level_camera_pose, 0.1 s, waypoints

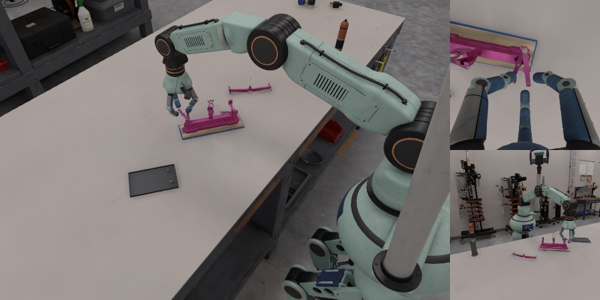R -157 750 909, 0 100 0, -100 0 5, 33, tips 0 -26 147, 21 12 146, -20 12 146. Base. Camera 836, 0 73 69, 100 1 0
R461687477500600500400500505033t500500500i500500500m500500500 B500500500

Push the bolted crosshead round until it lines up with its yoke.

R458687476500600500401500487031t500504499m499500500
